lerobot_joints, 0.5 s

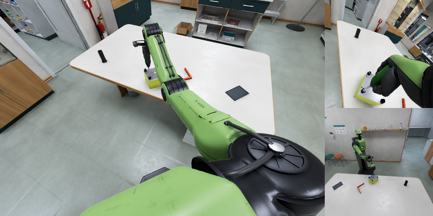R joints 61 3 55 -80 3, 751 -187 999, -1 1 -100, 100 -8 -1, 28, tips 15 24 124, 23 67 125, 6 67 125, -10 43 55. Torso joints 692. Base. Head -22 56. Camera 115 -27 1435, 52 -21 -83, -38 -93 0
{"j1.pos": 60.9, "j2.pos": 2.7, "j3.pos": 55.4, "j4.pos": -79.7, "j5.pos": 2.8, "grip.pos": 29, "thumb_x.pos": 14.7, "thumb_y.pos": 24.3, "thumb_z.pos": 124.1, "index_x.pos": 23.3, "index_y.pos": 67.3, "index_z.pos": 125.4, "middle_x.pos": 6.3, "middle_y.pos": 67.4, "middle_z.pos": 125.3, "ring_x.pos": -9.9, "ring_y.pos": 42.9, "ring_z.pos": 55.5, "t1.pos": 691.5, "forward.pos": 0.0, "left.pos": 0.0, "turn_left.pos": 0.0, "pan.pos": -22.1, "tilt.pos": 56.0}

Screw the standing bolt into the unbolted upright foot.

{"j1.pos": 61.1, "j2.pos": 2.8, "j3.pos": 55.3, "j4.pos": -80.1, "j5.pos": 2.8, "grip.pos": 14, "thumb_x.pos": 17.8, "thumb_y.pos": 56.0, "thumb_z.pos": 112.4, "index_x.pos": 21.9, "index_y.pos": 50.4, "index_z.pos": 120.4, "middle_x.pos": 5.8, "middle_y.pos": 51.0, "middle_z.pos": 119.0, "ring_x.pos": -9.8, "ring_y.pos": 42.9, "ring_z.pos": 55.4, "t1.pos": 691.4, "forward.pos": -0.4, "left.pos": 0.0, "turn_left.pos": 0.0, "pan.pos": -22.0, "tilt.pos": 55.8}
